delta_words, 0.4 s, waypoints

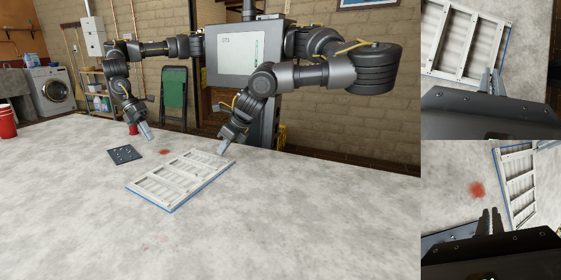R -238 313 768, 47 82 -32, 61 -57 -56, 8. L 28 339 692, -41 87 28, 56 0 83, 6. Base. Camera 388, -1 40 92, 100 3 0

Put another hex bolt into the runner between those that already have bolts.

R left 24 down 8 away 3 tipaway 22 cw 35 tipright 5 open 1 L down 1 close 6 B500500500
